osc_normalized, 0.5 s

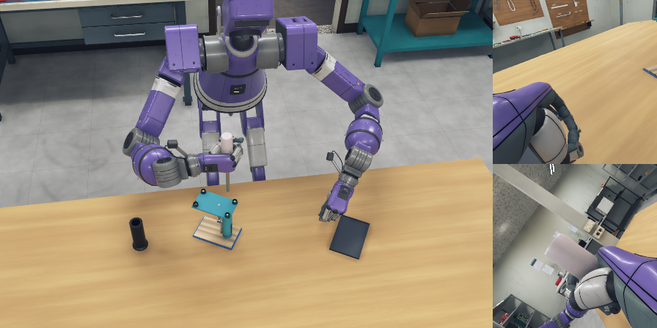R 450 -61 348, -72 69 6, 69 72 3, 0, tips 35 63 103, 20 37 69, 5 36 68, -9 32 63. L 520 198 36, -2 -38 -93, -93 36 -12, 0, tips 18 -40 105, 19 -53 107, 6 -45 63, -10 -43 56. Base. Camera 1502 -246 1362, -68 13 -72, 17 99 3

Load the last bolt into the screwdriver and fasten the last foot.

[-0.027, 0.562, 0.126, 0.031, 0.029, 0.099, 1.00, 0.000, 0.000, 0.000, 0.000, 0.000, 0.000, 0.008, 0.000, 0.000, -0.004, -0.001, 0.007, -0.067, -0.136, 0.218, -0.695, 0.067, 0.059, 1.00, 0.000, 0.000, 0.000, 0.000, 0.000, 0.000, 0.000, 0.000, 0.000, 0.000, 0.000, 0.000, 0.000, 0.000, 0.000]
